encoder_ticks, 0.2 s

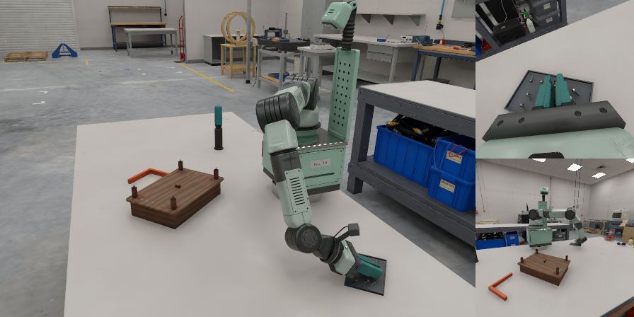R joints -49 82 21 79 51 53 32, 49 501 21, -84 29 -46, 33 94 0, 11. Camera 673 1123 659, -33 -87 -37, -94 35 1
1488,2980,2289,2946,2624,2657,2410,11

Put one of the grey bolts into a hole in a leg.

1489,2980,2290,2947,2623,2656,2408,0
